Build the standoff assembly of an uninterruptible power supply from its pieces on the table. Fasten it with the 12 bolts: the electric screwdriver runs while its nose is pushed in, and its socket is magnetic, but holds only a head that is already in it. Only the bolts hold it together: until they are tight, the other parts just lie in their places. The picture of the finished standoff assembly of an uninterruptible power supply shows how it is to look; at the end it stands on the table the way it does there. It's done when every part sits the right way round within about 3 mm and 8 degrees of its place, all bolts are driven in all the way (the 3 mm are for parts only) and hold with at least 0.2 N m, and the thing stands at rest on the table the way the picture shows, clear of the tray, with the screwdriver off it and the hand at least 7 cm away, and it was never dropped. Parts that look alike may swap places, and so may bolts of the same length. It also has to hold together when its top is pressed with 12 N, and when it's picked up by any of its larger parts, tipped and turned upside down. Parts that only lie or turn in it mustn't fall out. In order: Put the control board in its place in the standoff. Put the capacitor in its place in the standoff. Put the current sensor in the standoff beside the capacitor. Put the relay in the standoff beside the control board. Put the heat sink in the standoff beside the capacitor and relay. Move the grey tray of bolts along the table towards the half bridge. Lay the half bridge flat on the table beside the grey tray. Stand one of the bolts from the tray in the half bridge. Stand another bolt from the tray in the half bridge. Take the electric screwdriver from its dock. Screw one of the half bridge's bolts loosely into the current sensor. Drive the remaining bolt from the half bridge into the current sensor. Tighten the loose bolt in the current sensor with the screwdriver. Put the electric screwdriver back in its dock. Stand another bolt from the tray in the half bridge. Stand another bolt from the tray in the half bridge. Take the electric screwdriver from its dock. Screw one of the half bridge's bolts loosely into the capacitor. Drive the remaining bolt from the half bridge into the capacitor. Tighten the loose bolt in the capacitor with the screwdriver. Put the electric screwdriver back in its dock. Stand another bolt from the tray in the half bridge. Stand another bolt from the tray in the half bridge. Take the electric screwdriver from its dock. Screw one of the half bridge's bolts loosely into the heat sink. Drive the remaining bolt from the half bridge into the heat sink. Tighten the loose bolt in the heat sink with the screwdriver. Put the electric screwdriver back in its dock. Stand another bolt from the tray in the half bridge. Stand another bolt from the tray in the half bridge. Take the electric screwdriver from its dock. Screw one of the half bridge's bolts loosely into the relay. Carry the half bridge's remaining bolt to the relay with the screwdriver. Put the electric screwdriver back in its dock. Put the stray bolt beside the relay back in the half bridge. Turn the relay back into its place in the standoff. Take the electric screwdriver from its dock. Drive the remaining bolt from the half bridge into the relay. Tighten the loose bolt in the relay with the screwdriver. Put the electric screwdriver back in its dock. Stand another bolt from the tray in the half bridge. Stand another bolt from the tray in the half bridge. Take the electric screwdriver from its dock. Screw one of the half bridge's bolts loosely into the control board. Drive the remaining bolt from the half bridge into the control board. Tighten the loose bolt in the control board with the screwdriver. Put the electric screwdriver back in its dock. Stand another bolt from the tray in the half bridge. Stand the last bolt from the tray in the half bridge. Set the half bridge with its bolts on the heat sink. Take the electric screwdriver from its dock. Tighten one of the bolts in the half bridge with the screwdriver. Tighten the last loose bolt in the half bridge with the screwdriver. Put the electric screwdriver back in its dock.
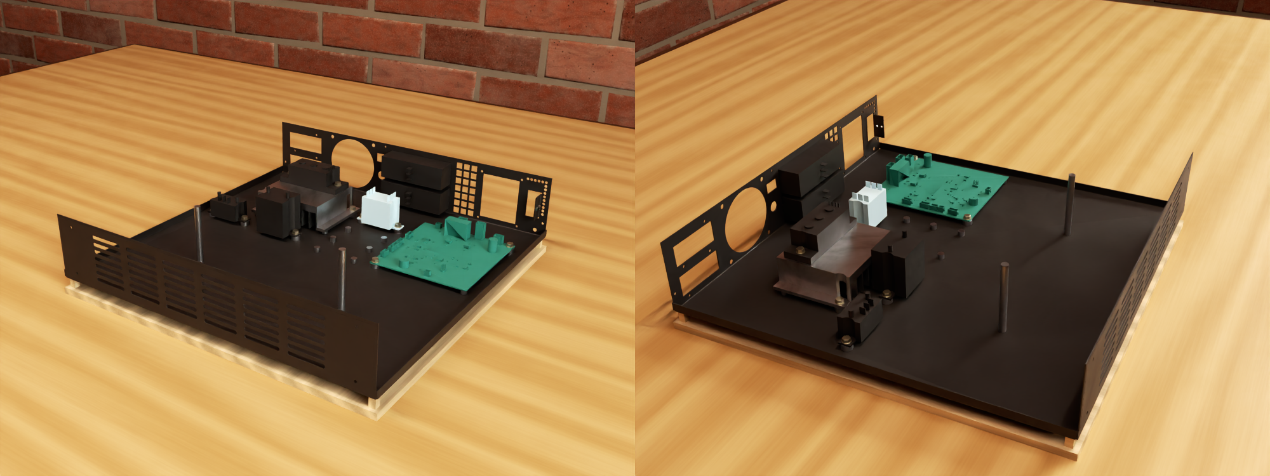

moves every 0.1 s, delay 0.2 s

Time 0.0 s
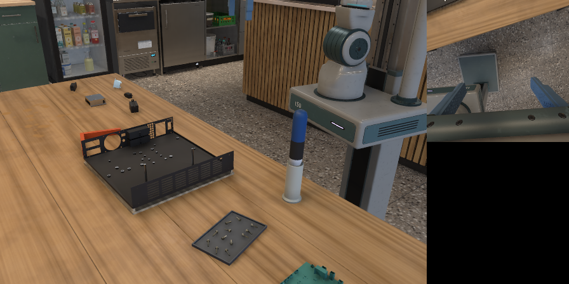C525 R524544584499600500460500592110e607466560

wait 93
B501500500
B509500500
B523500500
B538500500
B551500500
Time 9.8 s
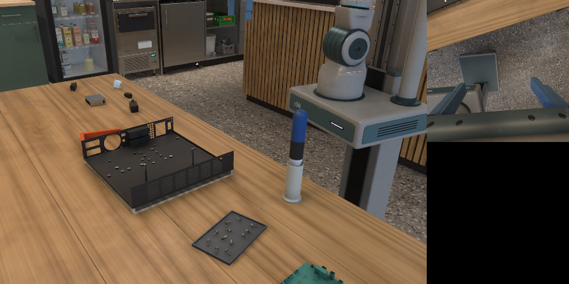C525 R523544583499600500460500592110e606466560

B559500500
B563500500
B562500500
B557500500
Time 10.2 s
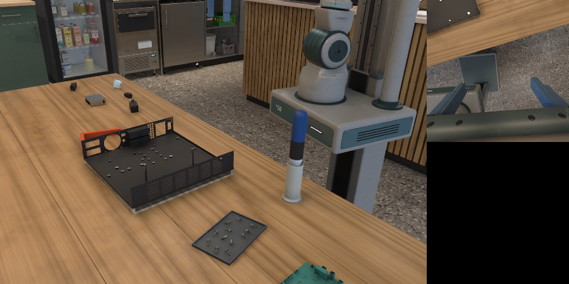C525 R506544576499600500460500592110e589466552

B547500500
B534500500
B518500500
B506500501
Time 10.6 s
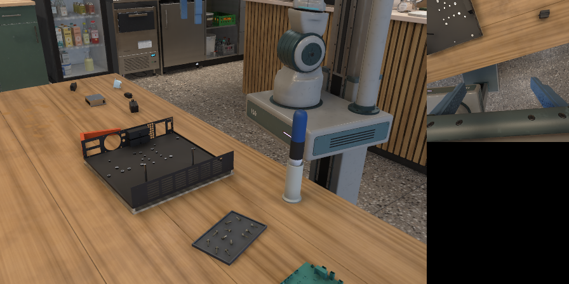C525 R482545565499600500460500592110e567466543

R502499499 B500500506
R500500496500499500500 B500500513
R497500492500497500500 B501500521
R497500490500497500500 B503500527
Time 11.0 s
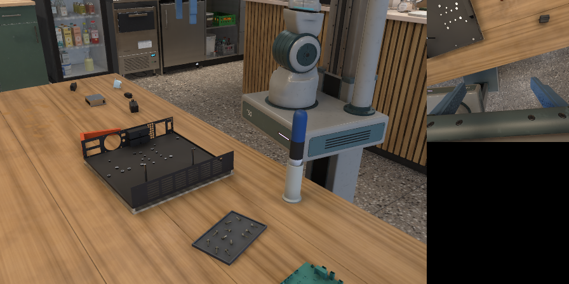C525 R480544564499600500460500592110e563466541

R498500489500497500500 B503500532
R499500489500497500500 B504500538
R499500489500497500500 B504500544
R499500490500497500500 B505500550
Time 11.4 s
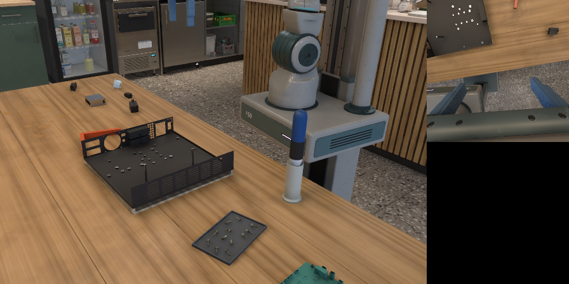C525 R477545551499600500449500586110e562466540

R499500490500497500500 B506500556
R500500491500497500500 B506500561
R501500491500497500500 B506500565
R501500492 B507500570
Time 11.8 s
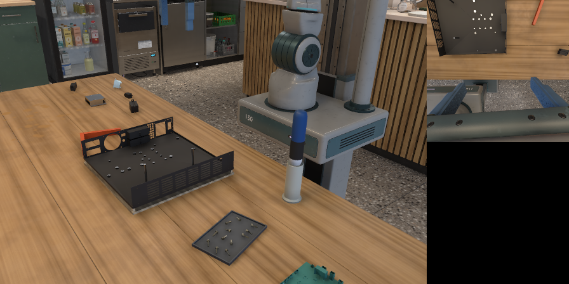C525 R475544532499600500434500575110e561466537

R501500492500498500500 B508500574
R501500492500498500500 B508501578
R502500493500498500500 B508501582
R503499495500498500500 B508501585
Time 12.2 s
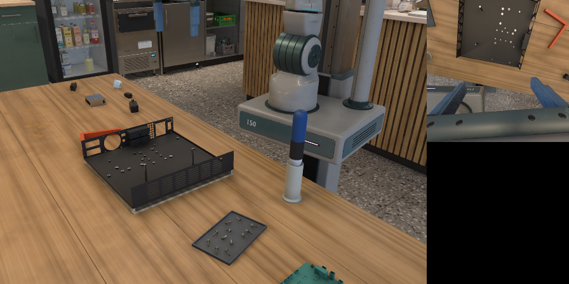C525 R477545507499600500418500558110e560466532

R502500495500498500500 B508501587
R502500496 B509501589
R503500497499499500500 B509501590
R502500497500499500500 B509501592
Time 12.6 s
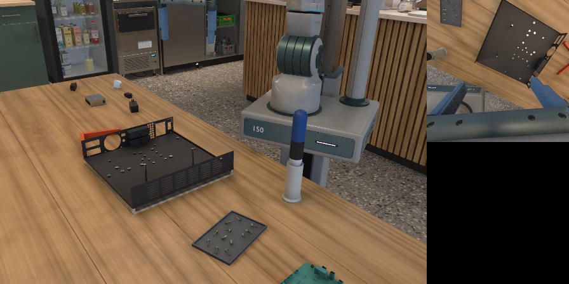C525 R487544481499600500406500534110e560466527

R502500498500499500500 B509501592
B509501593
B509501592
B509501591
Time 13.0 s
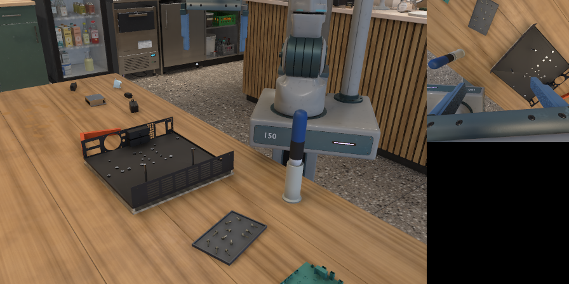C525 R503545457500600499400500508110e561466521

B509501589
R499500500 B509501587
R498500501 B508501585
R497500502500501500500 B508501583
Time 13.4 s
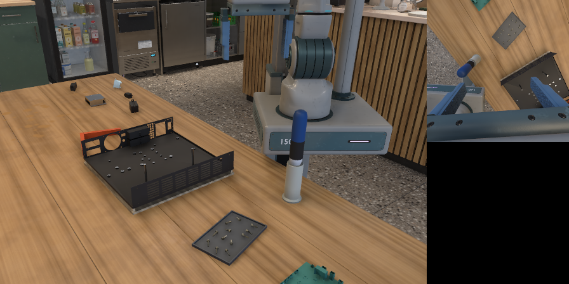C525 R524545439500600499402500482110e564466516

R496500502 B508501580
R495500502500502500500 B508501576
R495500501 B507501571
R494499502500502500500 B506501567
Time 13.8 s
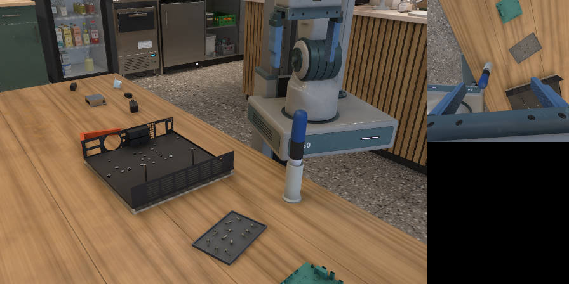C525 R545545428500600499408500461110e567466512

R493499501500502500500 B506501563
R492500501500502500500 B506501558
R492501501500502500500 B505501552
R492500501500503500500 B504501546
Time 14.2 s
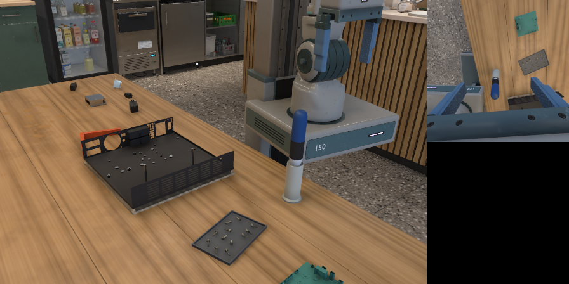C525 R562544423500600499415500447110e571466509

R491499501500503500500 B504501541
R491500500500503500500 B504500535
R491501499500503500500 B503500529
R490500500500503500500 B502500523
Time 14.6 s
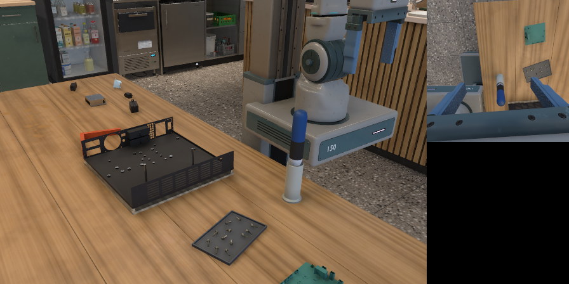C525 R572544421500600499421500439110e573466507

R489499500500503500500 B501500517
R489500500500503500500 B501500510
R489500500500503500500
R490500500500503500500
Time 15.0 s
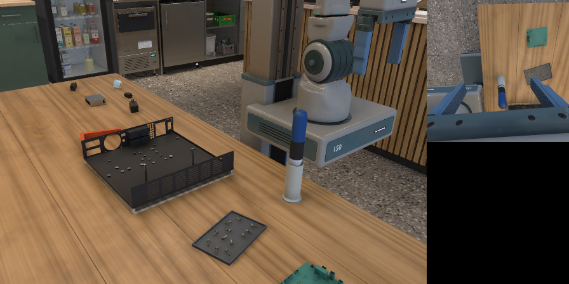C525 R574544420500600499422500438110e575466507

R492500500
R495500500500501500500
hold
R499500500
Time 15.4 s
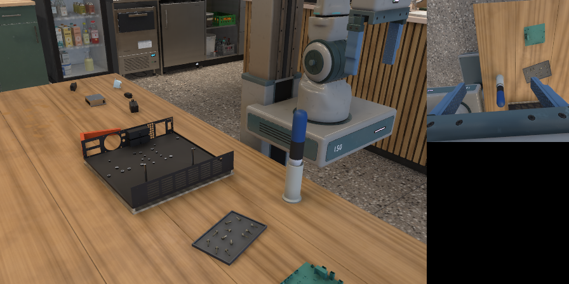C525 R571544420500600499420500440110e575466506

hold
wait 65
R499504498500502500500
R497510495500506500491
R494521490500512500500
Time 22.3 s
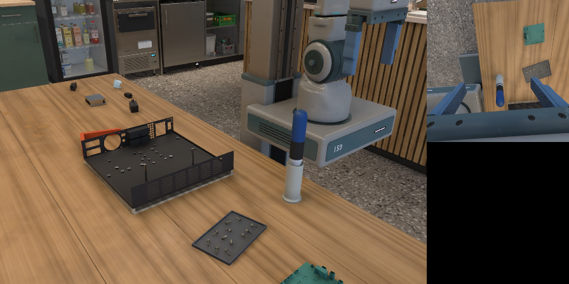C525 R571545420500600499420500440110e575466506

R490532484500518500484
R488541479500523500500
R486545477500525500492
R486547477500526500500
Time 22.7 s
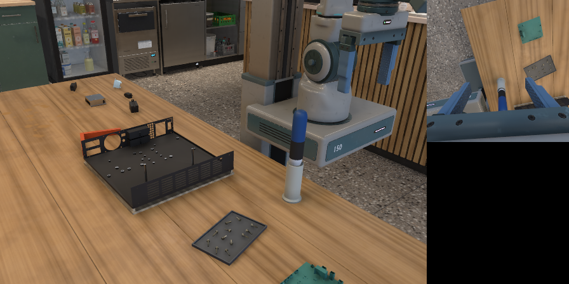C525 R568552417500600499412500453092e578466500

R485547477499526500492
R486546477499526501500
R487546479500526500492
R488547479500527500500
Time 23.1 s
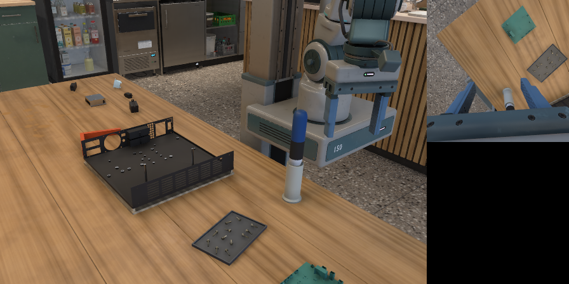C525 R562571408500600500401500488076e586470481

R487548478499527500492
R486548477499526500500
R486548477499526500492
R486547477500526500500
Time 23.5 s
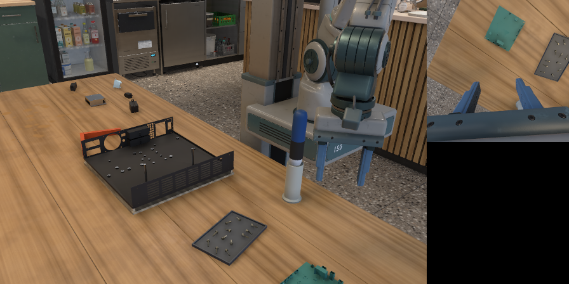C525 R556593398500600500405500530060e591479460

R488546477500526500495
R489544479499524500500
R491542482499520501500
R494532488499513501500e500526478
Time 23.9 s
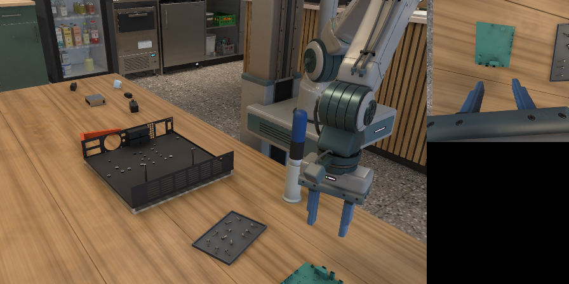C525 R551612389500600500422500562047e591493442

R498521495499506500500
R499509499
R500503501
hold
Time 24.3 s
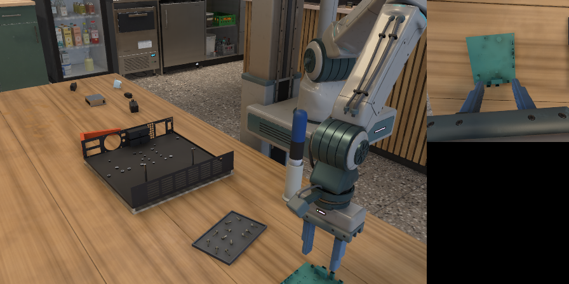C525 R549624385499600500433500574047e591504432

hold
hold
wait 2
R500500500500500500497
R500501500
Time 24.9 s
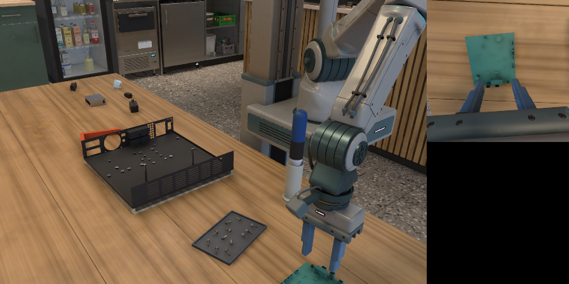C525 R549625385499600499433500574047e591504432

R500503499500500500492
R501507499
R501510498500500500493
R501513498
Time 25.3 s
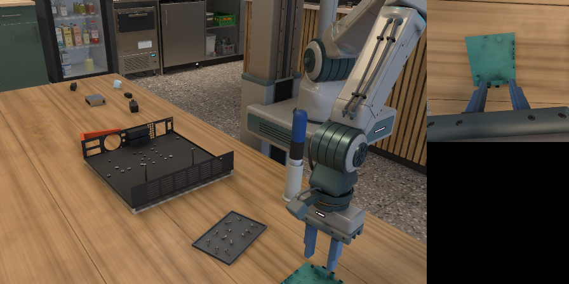C525 R549625385499600499433500574036e591505432

R501514498
R501512499
R501508500
R500504500
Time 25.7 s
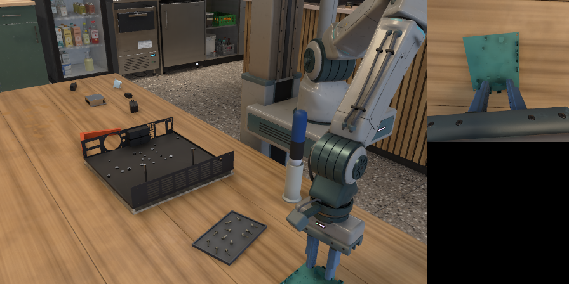C525 R550631384499600499433500574029e590508429

hold
hold
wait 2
R500500501501500500471
hold
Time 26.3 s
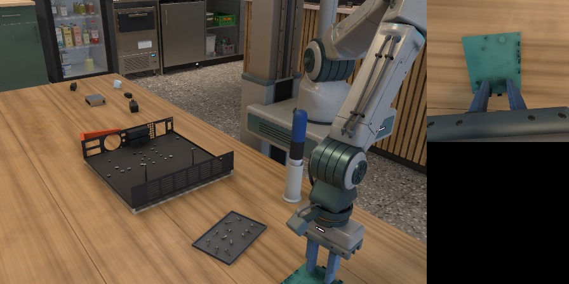C525 R550632384499600499433500574029e590509428

R500500500
hold
hold
hold
hold
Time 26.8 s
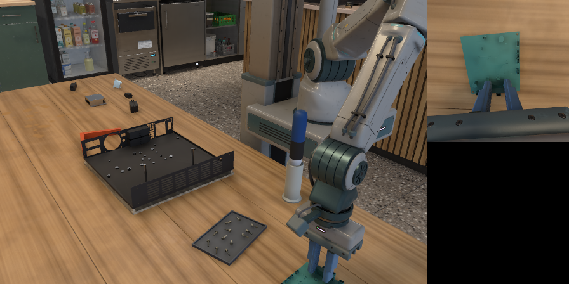C525 R550632384499600500433500574021e590509428

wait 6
R500497500
R500492500
R497483503500499500500
R493474511500497500500
R487469521500493500500
R481467532500490500500
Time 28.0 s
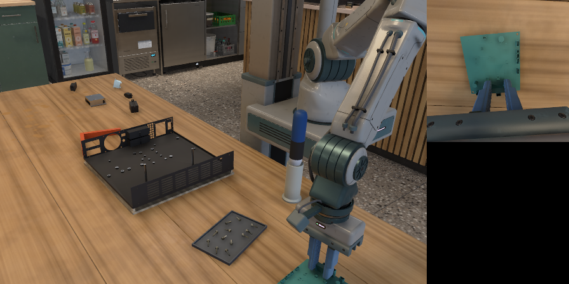C525 R549630384499600500433500574021e590507430

R477467538500489500500e487467528
R476465540500488500500
R477466539501488500500
R476469540501488500500
